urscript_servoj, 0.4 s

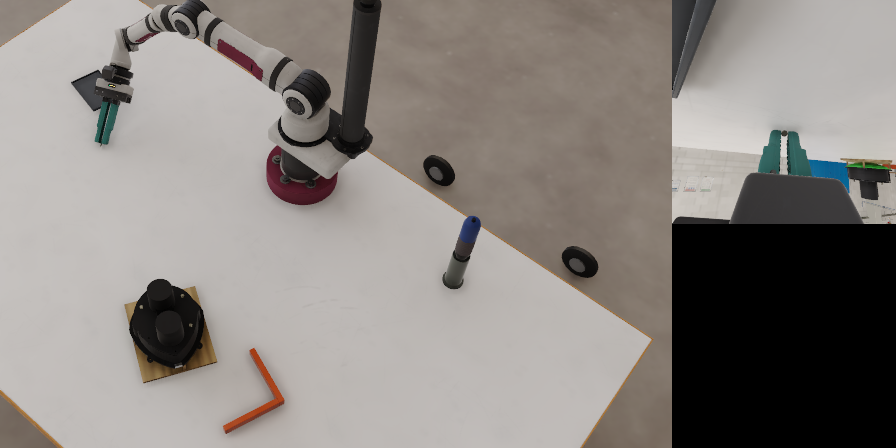R joints 83 75 62 28 89 16, 240 -426 14, 75 33 -58, -40 92 1, 6. Camera 989 764 1655, -47 -31 -83, -63 78 6
servoj([1.4560, 1.3075, 1.0861, 0.4849, 1.5611, 0.2861])
rq_move(234)

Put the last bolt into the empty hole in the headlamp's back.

servoj([1.4504, 1.2885, 1.0719, 0.4457, 1.5940, 0.2937])
rq_move(255)
